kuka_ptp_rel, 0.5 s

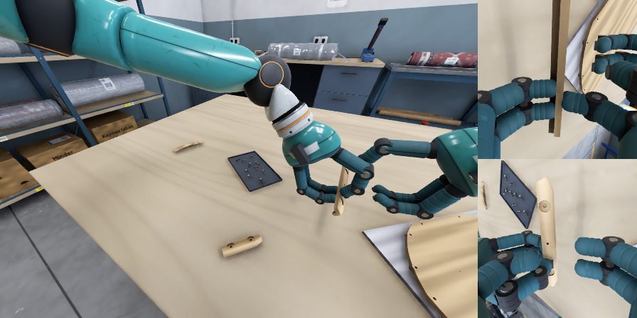R joints 65 53 -69 93 109 -45 126, 466 -47 93, 0 70 -71, 0 -71 -70, 30, tips 0 -24 130, 12 23 131, -12 23 131. L joints 68 46 -76 96 99 -39 137, 436 -17 71, -1 -68 -73, -5 -73 68, 1, tips 0 11 129, 12 -7 130, -12 -7 130. Torso joints 481. Base. Head 30 36. Camera 184 44 291, 70 41 -59, 51 -86 0

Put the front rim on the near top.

R: GRIP(30.7)
L: PTP_REL {A1 -0.04, A2 -1.30, A3 0.04, A4 -0.55, A5 -0.54, A6 1.15, A7 2.69}
L: GRIP(0.2)
